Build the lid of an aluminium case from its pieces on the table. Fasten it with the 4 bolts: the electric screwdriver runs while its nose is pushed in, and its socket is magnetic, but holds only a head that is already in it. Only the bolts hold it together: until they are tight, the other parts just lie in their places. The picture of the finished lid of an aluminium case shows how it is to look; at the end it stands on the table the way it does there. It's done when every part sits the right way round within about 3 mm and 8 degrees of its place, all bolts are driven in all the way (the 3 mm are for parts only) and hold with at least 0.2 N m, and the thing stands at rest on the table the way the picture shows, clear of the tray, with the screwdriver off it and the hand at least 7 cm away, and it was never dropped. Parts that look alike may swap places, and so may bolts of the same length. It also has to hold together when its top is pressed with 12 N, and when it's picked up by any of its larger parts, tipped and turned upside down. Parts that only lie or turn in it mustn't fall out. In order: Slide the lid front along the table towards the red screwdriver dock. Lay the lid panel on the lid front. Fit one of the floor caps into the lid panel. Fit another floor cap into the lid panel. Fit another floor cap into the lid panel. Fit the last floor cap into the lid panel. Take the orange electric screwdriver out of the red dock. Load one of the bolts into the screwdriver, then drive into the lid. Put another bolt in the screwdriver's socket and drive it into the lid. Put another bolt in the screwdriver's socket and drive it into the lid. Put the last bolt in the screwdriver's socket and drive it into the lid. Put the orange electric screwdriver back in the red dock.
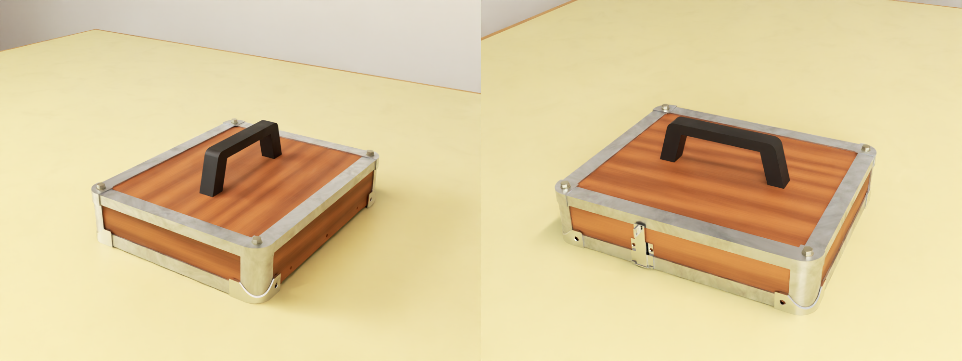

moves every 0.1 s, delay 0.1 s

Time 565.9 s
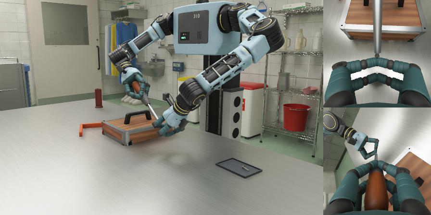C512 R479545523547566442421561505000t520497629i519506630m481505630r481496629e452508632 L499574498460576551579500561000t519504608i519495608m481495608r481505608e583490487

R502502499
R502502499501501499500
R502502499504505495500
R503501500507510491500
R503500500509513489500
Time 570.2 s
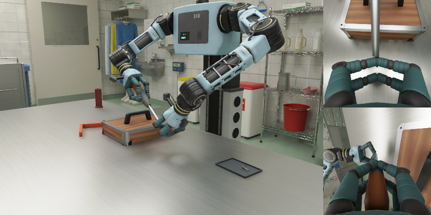C512 R480546522548566442458575551000t520497629i519506630m481505630r481496629e453508631 L500575498460576551579500561000t519505608i519495608m481495608r481505608e584490487

R502500501490486513500
R502500501489486513500
R501500501489486513500
R502500501490486513500
R502500501490486513500
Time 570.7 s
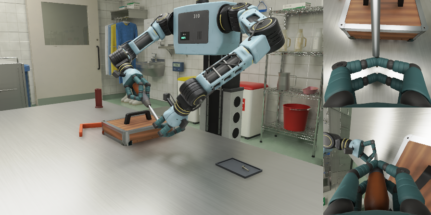C512 R480546522547566442436571529000t520497629i519506630m481505630r481496629e453508631 L500575498460576551579500561000t519505608i519495608m481495608r481505608e584490487

R502500501490486512500
R502501501491487511500
R502501501494492508500
Li500509492
hold
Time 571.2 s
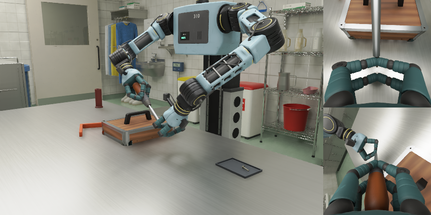C512 R480546521546566441421561506000t520497629i519506630m481505630r481496629e453508631 L500575498460576551579500561000t519505608i519495608m481495608r481505608e584490487

hold
R501500501500499500500
hold
hold
hold
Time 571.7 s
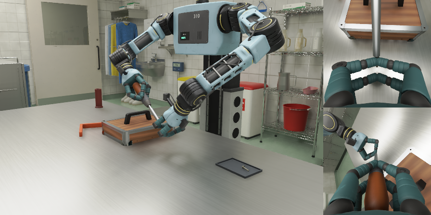C512 R480546521547566441421561505000t520497629i519506630m481505630r481496629e453508631 L500575498460576551579500561000t519505608i519495608m481495608r481505608e584490487

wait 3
R501499502
R500498503
R499497505
R498496505
R497495505
R497495504
hold
